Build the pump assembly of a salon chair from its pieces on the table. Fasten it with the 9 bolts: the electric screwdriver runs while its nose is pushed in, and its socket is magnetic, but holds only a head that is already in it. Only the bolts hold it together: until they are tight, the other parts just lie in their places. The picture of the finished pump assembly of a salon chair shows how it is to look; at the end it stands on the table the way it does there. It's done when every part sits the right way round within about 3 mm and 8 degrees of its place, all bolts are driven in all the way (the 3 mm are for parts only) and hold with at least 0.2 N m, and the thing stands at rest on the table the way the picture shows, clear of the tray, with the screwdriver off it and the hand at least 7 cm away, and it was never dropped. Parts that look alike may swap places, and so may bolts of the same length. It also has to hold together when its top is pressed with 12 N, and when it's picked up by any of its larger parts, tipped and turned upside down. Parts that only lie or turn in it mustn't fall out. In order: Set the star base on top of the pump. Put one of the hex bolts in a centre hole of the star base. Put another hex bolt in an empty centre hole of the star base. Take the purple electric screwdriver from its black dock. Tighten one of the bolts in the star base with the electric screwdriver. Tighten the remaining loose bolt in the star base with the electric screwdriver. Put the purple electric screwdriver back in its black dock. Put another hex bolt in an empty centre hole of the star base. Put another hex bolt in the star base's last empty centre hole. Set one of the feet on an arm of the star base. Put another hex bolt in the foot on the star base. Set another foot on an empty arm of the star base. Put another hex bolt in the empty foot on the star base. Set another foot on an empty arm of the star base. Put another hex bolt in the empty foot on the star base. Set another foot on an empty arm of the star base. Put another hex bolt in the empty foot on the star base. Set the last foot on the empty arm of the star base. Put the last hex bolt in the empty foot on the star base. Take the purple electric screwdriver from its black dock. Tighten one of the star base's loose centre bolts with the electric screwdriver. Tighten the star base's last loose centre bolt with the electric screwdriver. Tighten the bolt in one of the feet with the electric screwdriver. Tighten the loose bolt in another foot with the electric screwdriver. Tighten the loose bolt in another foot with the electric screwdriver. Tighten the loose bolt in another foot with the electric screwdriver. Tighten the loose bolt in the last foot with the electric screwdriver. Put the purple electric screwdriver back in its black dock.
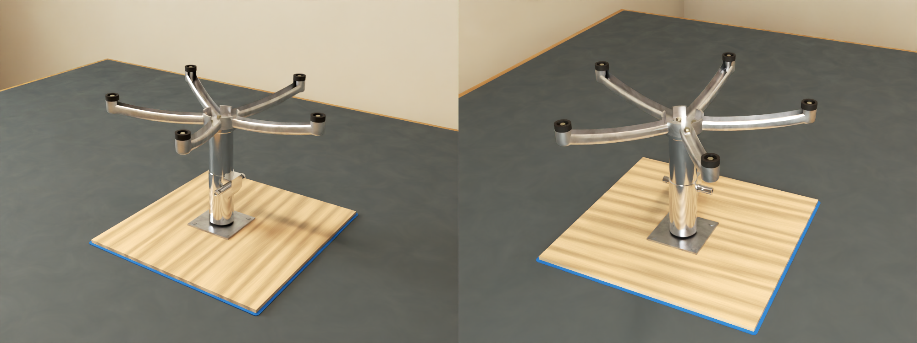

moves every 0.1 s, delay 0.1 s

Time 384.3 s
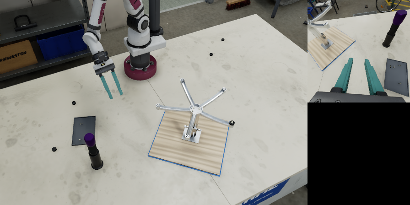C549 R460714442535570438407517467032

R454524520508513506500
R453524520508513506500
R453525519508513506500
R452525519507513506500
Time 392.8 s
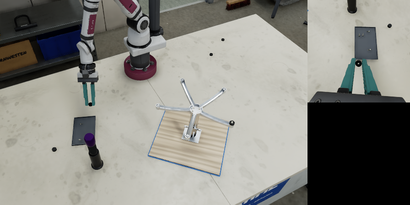C549 R432734448500589453400498495017

R542483474499488499500
R542483475499488498500
R542483474499488498500
R541483474499488499500
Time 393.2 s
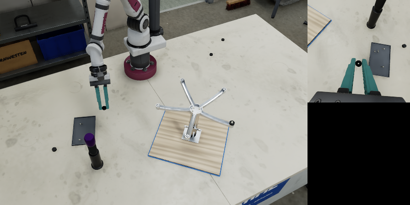C549 R450727437508589454402498479017

R541483474499488499500
R541482475500489499500
R541481475500489499500
R541481474499488499500
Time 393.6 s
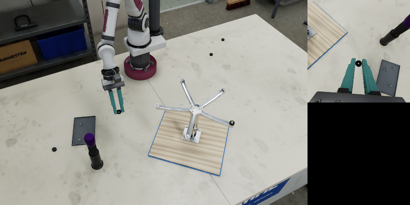C549 R467720426515589456407498463017

R542482474499488498500
R542482475499488498500
R542482474500488499500
R541482474500489499500
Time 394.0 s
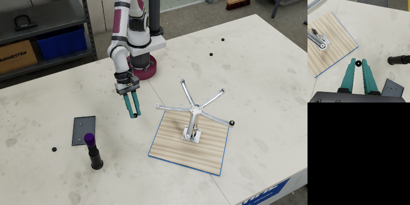C549 R485713416523588459415498448017

R542482474499489499500
R541482474499488499500
R540482474499488499500
R540482474499489498500
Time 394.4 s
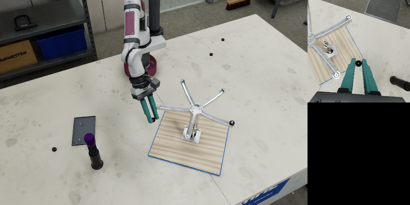C549 R502705405530589464425499434017

R540482475499489498500
R538485476499489499500
R535489477499490499500
R528495481499493499500
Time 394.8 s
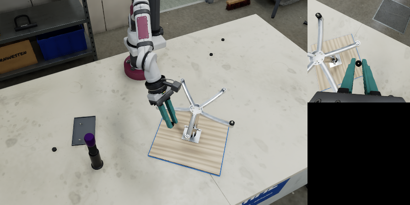C549 R519699395535588470436499423017

R521500486499495499500
R513503490
R507504494
R503503497
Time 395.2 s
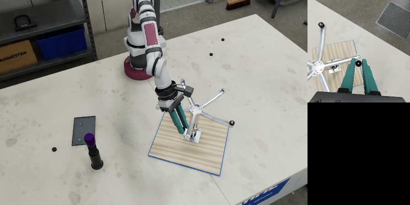C549 R526699389538588471441499419017

hold
R500501500
hold
hold
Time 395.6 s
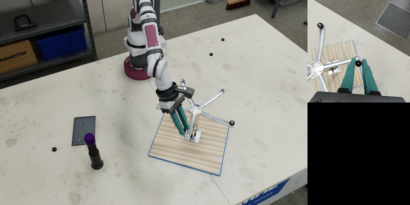C549 R527699389538588471441499419017

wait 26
R501500499
R502501499
R504501498
R506502497
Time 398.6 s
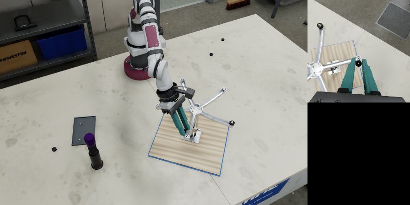C549 R527700389538588471441499419017

R506502496
R506503496
R505503497
R504503498499500499500
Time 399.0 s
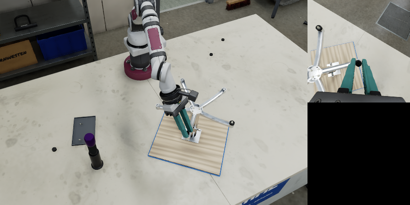C549 R530701387538588471441499419017

R502503499
R500503500
hold
hold
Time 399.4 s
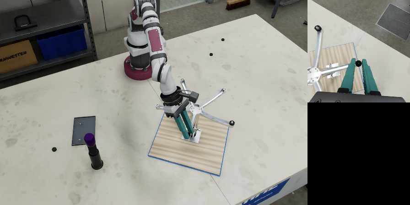C549 R531702387539587470441499419017

hold
R500501500
hold
R500500499
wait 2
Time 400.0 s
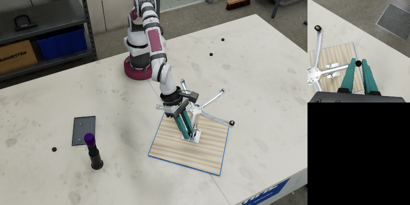C549 R530702387539587471441499419017

hold
hold
hold
hold
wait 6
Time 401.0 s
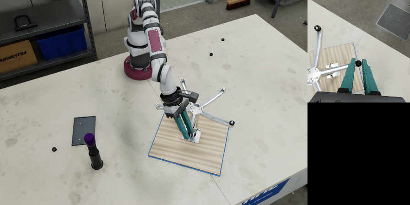C549 R530702386539587470441499419017

hold
hold
hold
hold
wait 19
